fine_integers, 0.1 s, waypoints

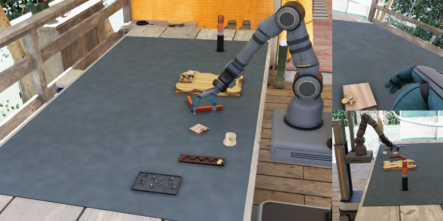R 443 42 47, 1 44 -90, 98 18 10, 60, tips 13 3 104, 18 76 105, 4 76 105. Base. Camera 179 1505 831, 25 -85 -46, -97 -26 -4
44308,4224,4744,-17816,-21821,-5156,6034,1276,315,10429,1796,7624,10509,391,7596,10508,0,0,0

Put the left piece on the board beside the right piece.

44293,5258,4068,-21586,-19792,-3209,6034,1270,362,10431,1753,7614,10505,390,7616,10509,-90,-37,-1
